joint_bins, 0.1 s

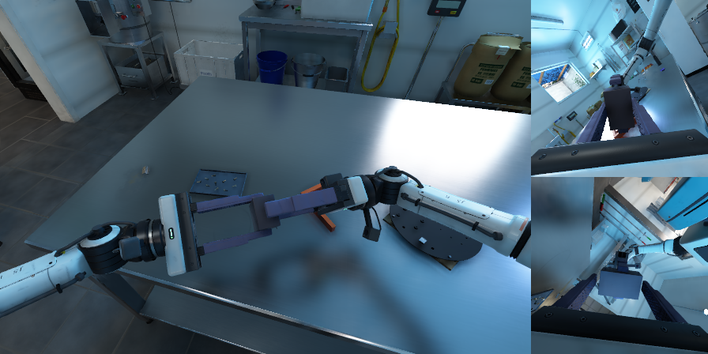R joints 54 39 -76 79 -19 67 -46, 424 -4 921, -27 96 1, -48 -14 87, 104. L joints 31 54 -61 112 -18 24 -142, 418 9 923, 26 -97 0, -83 -22 -50, 53. Torso joints 322. Base. Head 0 45. Camera 151 0 1293, 70 0 -71, 0 -100 0

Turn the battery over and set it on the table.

128 128 128 128 128 128 128 128 128 128 128 128 128 128 128 86 128 128 128 128 128 128
